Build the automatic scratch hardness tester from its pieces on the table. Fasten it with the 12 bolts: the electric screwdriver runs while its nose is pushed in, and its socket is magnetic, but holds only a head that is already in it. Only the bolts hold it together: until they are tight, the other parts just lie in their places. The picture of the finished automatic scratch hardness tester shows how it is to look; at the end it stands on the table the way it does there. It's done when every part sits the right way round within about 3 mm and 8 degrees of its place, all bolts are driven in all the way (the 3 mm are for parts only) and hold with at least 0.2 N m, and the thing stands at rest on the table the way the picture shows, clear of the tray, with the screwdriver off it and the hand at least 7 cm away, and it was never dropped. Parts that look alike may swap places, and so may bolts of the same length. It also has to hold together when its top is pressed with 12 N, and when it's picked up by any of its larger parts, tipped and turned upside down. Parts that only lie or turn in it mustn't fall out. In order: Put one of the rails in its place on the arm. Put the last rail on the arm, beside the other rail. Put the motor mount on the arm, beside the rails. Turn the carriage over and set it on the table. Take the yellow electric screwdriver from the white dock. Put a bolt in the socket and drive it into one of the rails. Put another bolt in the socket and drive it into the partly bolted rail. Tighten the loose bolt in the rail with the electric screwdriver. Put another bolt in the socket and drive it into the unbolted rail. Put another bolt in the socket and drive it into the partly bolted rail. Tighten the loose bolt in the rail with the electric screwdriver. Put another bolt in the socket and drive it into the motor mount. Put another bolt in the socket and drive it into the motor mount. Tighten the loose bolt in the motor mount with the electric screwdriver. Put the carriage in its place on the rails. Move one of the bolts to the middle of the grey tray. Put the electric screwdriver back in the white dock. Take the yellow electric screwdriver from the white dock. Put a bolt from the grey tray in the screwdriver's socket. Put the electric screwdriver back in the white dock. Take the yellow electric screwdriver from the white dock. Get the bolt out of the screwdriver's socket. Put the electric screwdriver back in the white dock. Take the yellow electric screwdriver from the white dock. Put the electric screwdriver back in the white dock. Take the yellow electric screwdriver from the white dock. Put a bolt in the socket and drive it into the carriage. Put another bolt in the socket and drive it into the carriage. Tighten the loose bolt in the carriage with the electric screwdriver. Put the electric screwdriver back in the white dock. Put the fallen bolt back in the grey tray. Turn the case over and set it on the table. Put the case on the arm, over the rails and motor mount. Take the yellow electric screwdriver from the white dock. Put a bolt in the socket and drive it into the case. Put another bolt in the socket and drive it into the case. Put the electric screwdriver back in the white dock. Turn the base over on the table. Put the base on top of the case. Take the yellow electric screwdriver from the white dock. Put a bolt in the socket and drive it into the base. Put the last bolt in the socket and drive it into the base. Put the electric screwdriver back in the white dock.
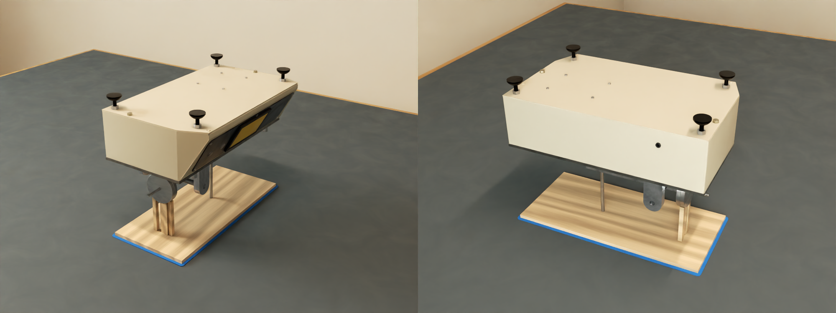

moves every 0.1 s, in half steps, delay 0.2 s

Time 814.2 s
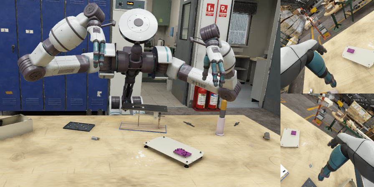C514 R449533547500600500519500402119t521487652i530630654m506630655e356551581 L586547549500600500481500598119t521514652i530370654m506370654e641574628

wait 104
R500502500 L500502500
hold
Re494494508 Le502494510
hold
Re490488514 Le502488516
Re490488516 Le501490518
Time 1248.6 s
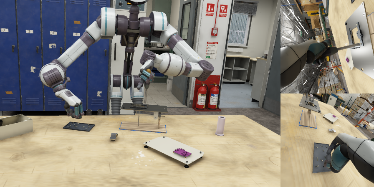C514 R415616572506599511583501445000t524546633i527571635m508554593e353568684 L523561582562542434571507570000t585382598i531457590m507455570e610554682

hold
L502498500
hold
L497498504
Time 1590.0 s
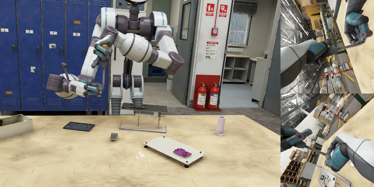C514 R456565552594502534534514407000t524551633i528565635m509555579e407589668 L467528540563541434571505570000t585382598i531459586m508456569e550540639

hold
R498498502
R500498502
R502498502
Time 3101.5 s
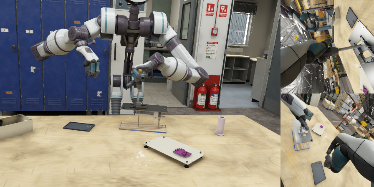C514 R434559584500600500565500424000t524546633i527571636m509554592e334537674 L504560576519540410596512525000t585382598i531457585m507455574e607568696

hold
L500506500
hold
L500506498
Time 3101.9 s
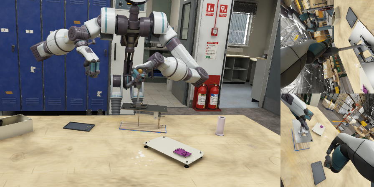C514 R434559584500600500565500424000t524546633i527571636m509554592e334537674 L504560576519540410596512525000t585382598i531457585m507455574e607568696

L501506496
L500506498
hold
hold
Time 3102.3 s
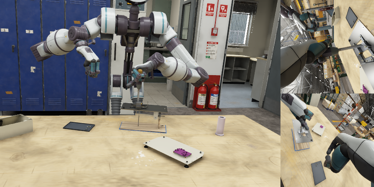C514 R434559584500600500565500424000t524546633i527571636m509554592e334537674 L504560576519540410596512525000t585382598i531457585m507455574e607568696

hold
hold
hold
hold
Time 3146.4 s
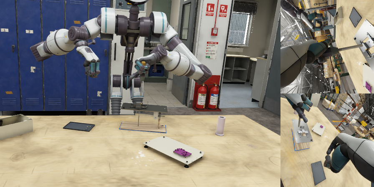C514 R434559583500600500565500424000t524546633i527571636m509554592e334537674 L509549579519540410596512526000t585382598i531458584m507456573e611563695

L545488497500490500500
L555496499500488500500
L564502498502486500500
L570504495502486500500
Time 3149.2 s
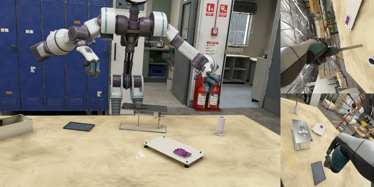C514 R434559583500600500565500424000t524546633i527571636m509554592e334537674 L613557571575540447554512584000t585382598i531458584m507456573e631553724

L556510495500488500500
L544514496500490500500
L535510497500492500500
L523506498
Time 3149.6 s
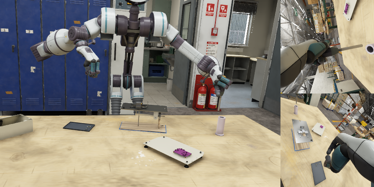C514 R435559583500600500565500424000t524546633i527571636m509554592e334537674 L627560570579540454546511588000t585382598i531458584m507456573e632552724

L514504501500498502500
L506502501
hold
hold
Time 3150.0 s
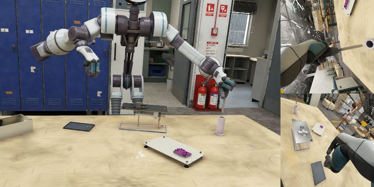C514 R435559583500600500565500424000t524546633i527571636m509554592e334537674 L631562569581540456543511590000t585382598i531458584m507456573e631553725

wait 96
L500500500
L500504500
L500512500
L500526500
L500542500e491514504
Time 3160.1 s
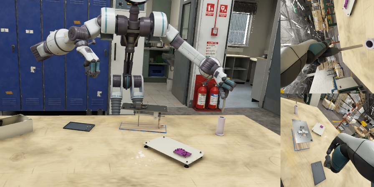C514 R434559584500600500565500424000t524546633i527571636m509554592e334537674 L631562569581540456543512590000t585382598i531458584m507456573e631553725

L500556500
L502566502
L500568502
L500566502
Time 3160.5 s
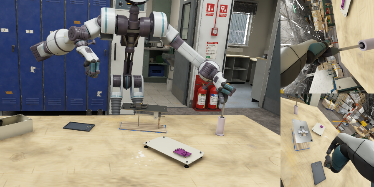C514 R434559584500600500565500424000t524546633i527571636m509554592e334537674 L632571569581540457543511590000t585382598i531458584m507456573e629557726

L500554500
L500544500
L500528500
L498520500e494506499
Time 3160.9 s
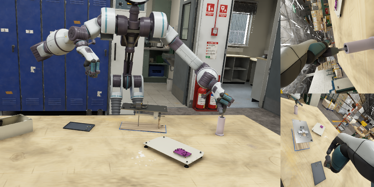C514 R435559584500600500565500424000t524546633i527571636m509554592e334537674 L632584569581540456543512590000t585382598i531458584m507456573e624563727

hold
L500502500
hold
hold
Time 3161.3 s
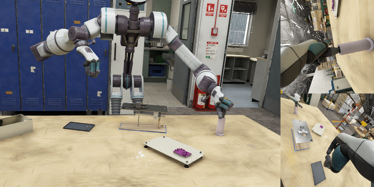C514 R434559583500600500565500424000t524546633i527571636m509554592e334537674 L632589569581540456543512590000t585382598i531458584m507456573e622565728

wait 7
L500500502
L500502502
L500506502
L500510500
L500512500
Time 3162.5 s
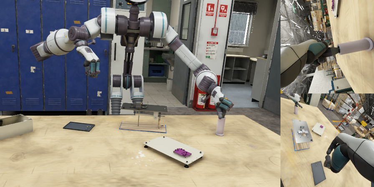C514 R435559584500600500565500424000t524546633i527571636m509554592e334537674 L632590569581540456543512590000t585382598i531458584m507456573e622565728

L500510500
L500510502
L500510502
hold
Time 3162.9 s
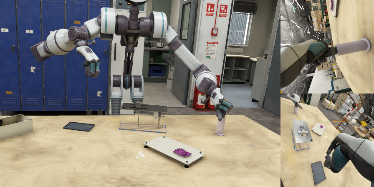C514 R434559584500600500565500424000t524546633i527571636m509554592e334537674 L632592569580540456543512590000t585382598i531458584m507456573e622566728

L502504500
L500500500
L502500500500500500500
hold
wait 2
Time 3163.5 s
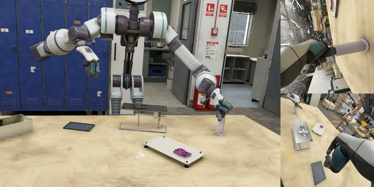C514 R434560584500600500565500424000t524546633i527571636m509554592e334537674 L631593569580541457542512590000t585382598i531458584m507456573e621567728

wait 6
Li500499495m501497496
Li500493511m500496514
L504500501i501471535m500479544
Li502450542m500449557
Li503444532m499444548
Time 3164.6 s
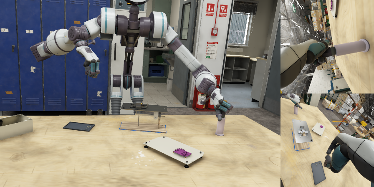C514 R434559584500600500565500424000t524546633i527571636m509554592e334537674 L632593570580541457542512590000t585382598i531458586m507456576e621567728

Li502465513m498461520
Li500484503m501483507
Li500497501m500493502
hold
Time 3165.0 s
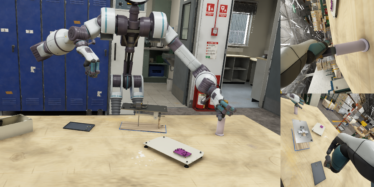C514 R434559584500600500565500424000t524546633i527571636m509554592e334537674 L632593570580541456543512590000t584382598i533402629m506402636e621566728

hold
hold
hold
hold
hold
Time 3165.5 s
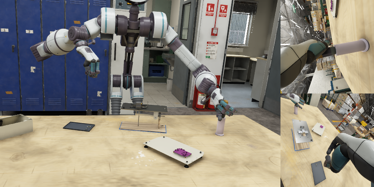C514 R434559584500600500565500424000t524546633i527571636m509554592e334537674 L632593570580541456543512590000t584382598i533399630m506395638e621566728

Lt499499500
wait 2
Lt498500500
hold
L500500498
hold
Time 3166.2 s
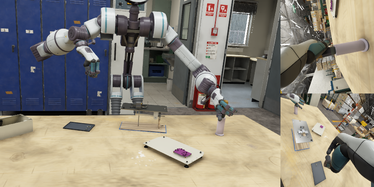C514 R434559584500600500565500424000t524546633i527571636m509554592e334537674 L632593570580541456543512590000t583382598i533399630m506395638e621567729

L498502500
L496500499
L496500499
L494500499t501500500
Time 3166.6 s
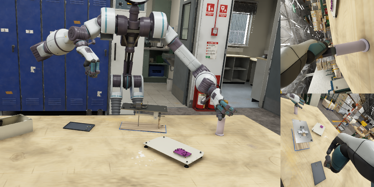C514 R434559584500600500565500424000t524546633i527571636m509554592e334537674 L631593570580541457543512590000t582382598i533399630m506395638e621567728

L492500500
L492500500t501500500
L490500500
L484500499
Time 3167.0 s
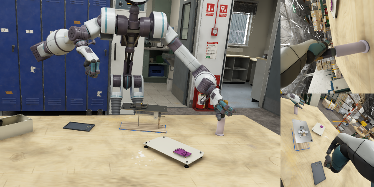C514 R434559584500600500565500424000t524546633i527571636m509554592e334537674 L630593570580541457543512590000t583382598i533399630m506395638e621567728

L474498499
L465494499
L455488499
L451484499
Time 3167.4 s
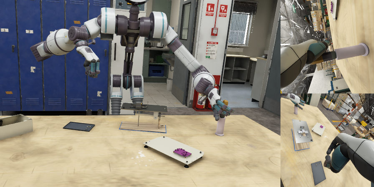C514 R435559584500600500565500424000t524546633i527571636m509554592e334537674 L627593569580541456543512590000t583382598i533399630m506395638e619568728

L458484498
L470488498
L486494499
hold
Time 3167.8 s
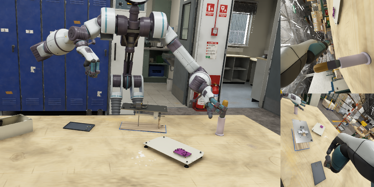C514 R434559584500600500565500424000t524546633i527571636m509554592e334537674 L617590569580541456543512590000t583382598i533399630m506395638e616571726

hold
hold
hold
hold
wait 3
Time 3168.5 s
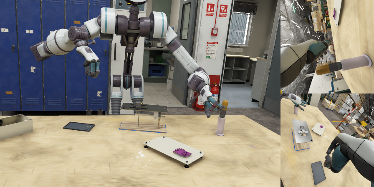C514 R434559584500600500565500424000t524546633i527571636m509554592e334537674 L616589569580541457543512590000t583382598i533399630m506395638e616571725

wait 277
L500492500
L498482500
L498466500
L496458501501498504500
L485464503507494516500
L468484508515490529500
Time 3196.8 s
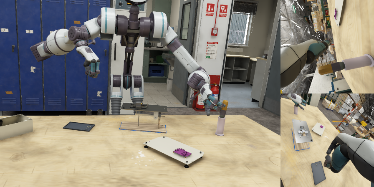C514 R434559584500600500565500424000t524546633i527571636m509554592e334537674 L615585569580541456543512590000t583382598i533399630m506395638e617570725

L450508515520488543500
L439522521524484554500e482506466
L435530522527482562500
L435528520524482564500
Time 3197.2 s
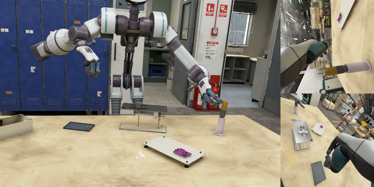C514 R434559584500600500565500424000t524546633i527571636m509554592e334537674 L609582571573559465535511593000t583382598i533399630m506395638e617569720

L437534520522482565500
L439538521520482565500
L441540523518482567500
L442540523516482566500
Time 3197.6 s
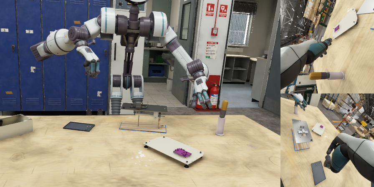C514 R434560584500600500565500424000t524546633i527571636m509554592e334537674 L594590577542590486519507598000t583382598i533399630m506395638e611573714

L442542523514482566500
L440546525512484565500
L441544523510484563500
L447542522507484560500
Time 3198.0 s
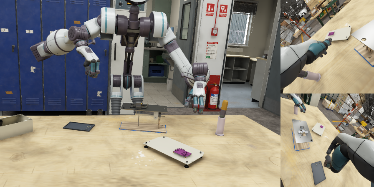C514 R434559584500600500565500424000t524546633i527571636m509554592e334537674 L579599583496600499505501600000t583382598i533399630m506395638e602580715

L460534519505486548500
L475526515502492531500
L487510506501496516500
hold
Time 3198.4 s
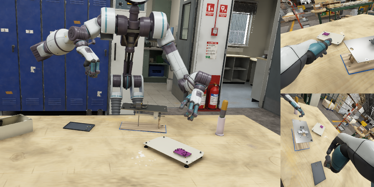C514 R434560584500600500565500424000t524546633i527571636m509554592e334537674 L566607587455589502495495600000t583382598i533399630m506395638e592588722

L500502500
hold
hold
hold
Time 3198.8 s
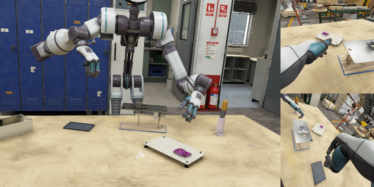C514 R434559584500600500565500424000t524546633i527571636m509554592e334537674 L564608588448586502493494600000t583382598i533399630m506395638e590590724

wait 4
Lt508509506i499498506m500504499
Lt515541527i496490518m500519493
Lt498579547i493474521m501539481
Lt454606549i492476515m502544467
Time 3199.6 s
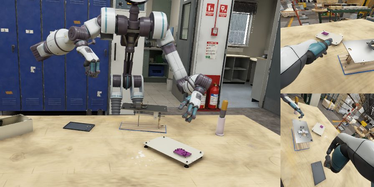C514 R434559584500600500565500424000t524546633i527571636m509554592e334537674 L564609588449586502493494600000t587386601i533397634m506397637e590590724

Lt427595529i492488506m501530468
Lt444558509i496500502m500513478
Lt468527497i497499500m501503491
Lt488510497m500502493
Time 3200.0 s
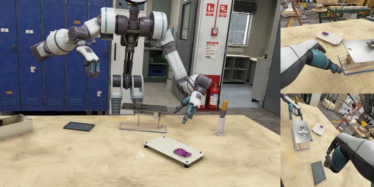C514 R434559584500600500565500424000t524546633i527571636m509554592e334537674 L564609588449586502493494600070t542497656i523372653m508443603e590590724

hold
Lm500501496
hold
hold
